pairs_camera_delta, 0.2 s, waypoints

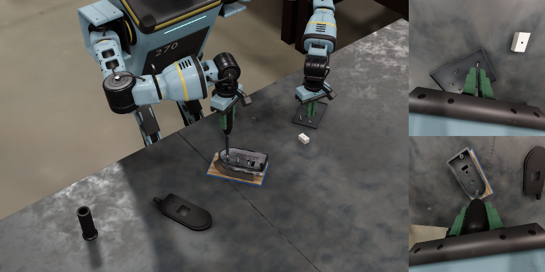R 72 -46 1778, 4 73 69, -57 58 -58, 35. L 383 -84 2041, 4 73 68, -91 32 -28, 7. Base. Camera 2164, -4 -72 -69

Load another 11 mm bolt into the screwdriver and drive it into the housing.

R: grip=-35 | L: position x=+0 y=+2 z=+2 rotation rx=+0.0 ry=-0.4 rz=-0.3 grip=+1
